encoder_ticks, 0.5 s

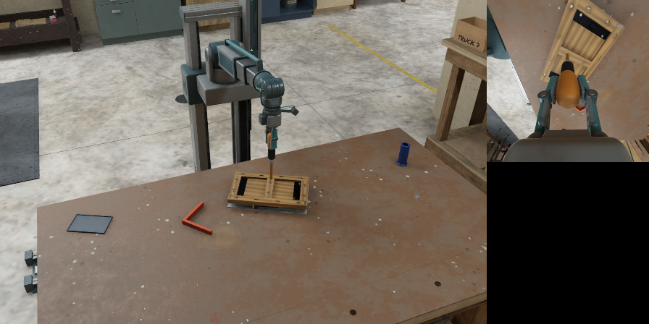R joints 0 99 91 91 0 -98 88, 687 -2 239, 1 -1 -100, 100 4 1, 34. Torso joints 640. Base. Camera 2134 -567 1209, -79 25 -56, 31 95 -2
2048,3171,91,91,2045,930,3047,34,640,0,0,2048

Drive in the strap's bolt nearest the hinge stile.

1980,3164,107,107,2044,935,3115,0,640,0,0,2048
